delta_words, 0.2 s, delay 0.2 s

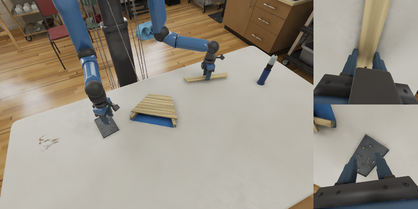R -300 743 543, 0 100 1, -24 1 -97, 44. L 295 810 918, 0 100 0, -12 0 99, 38. Base. Camera 832, -4 76 64, 100 6 0

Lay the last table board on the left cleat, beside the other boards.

R right 0 L left 21 up 39 near 21 ccw 9 close 38 B500500500
